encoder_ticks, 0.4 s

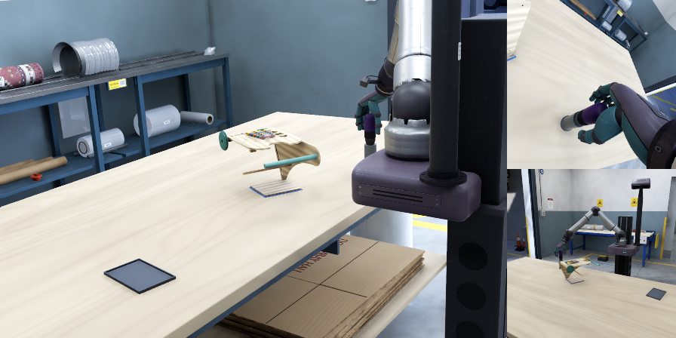R joints 66 47 9 83 38 26 -70, 431 -484 143, 0 1 -100, 92 -39 0, 66, tips 15 7 125, 21 87 125, 4 88 125, -13 88 122, -28 90 109. Torso joints 675. Base. Camera -508 1315 622, 59 -75 -28, -80 -60 -6
2800,2577,2150,2993,2479,2342,1255,66,15,7,125,21,87,125,4,88,125,-13,88,122,-28,90,109,675,0,0,2048

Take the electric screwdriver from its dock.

2808,2595,2162,2993,2485,2324,1239,66,15,6,125,21,87,125,4,88,125,-13,89,122,-28,91,109,675,0,0,2048
